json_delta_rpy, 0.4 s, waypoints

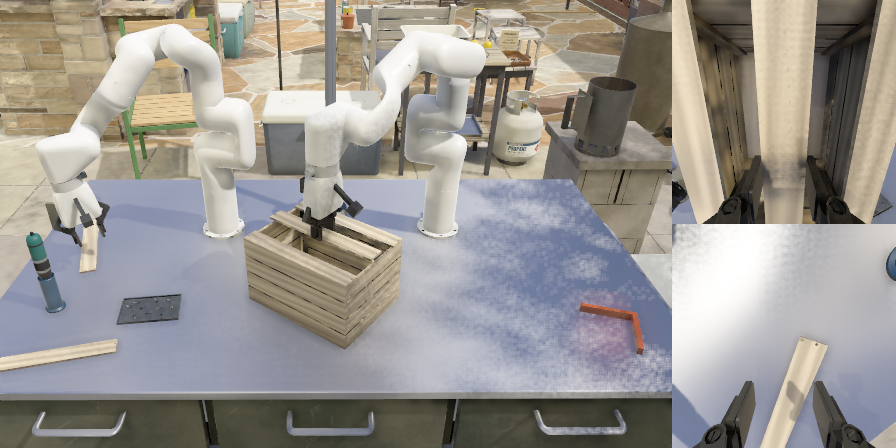R 229 -665 94, 0 14 -99, 57 -81 -12, 58. L 397 -18 223, 0 0 -100, 79 -61 0, 42. Camera 1581 5 976, -85 1 -53, 1 100 0

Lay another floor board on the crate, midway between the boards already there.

{"right": {"position": {"x": -44.4, "y": -34.3, "z": -38.6}, "rotation": {"roll": -8.4, "pitch": 0.1, "yaw": -17.3}}, "left": {"position": {"x": 0.1, "y": -0.2, "z": 0.1}, "grip": 0.37}}
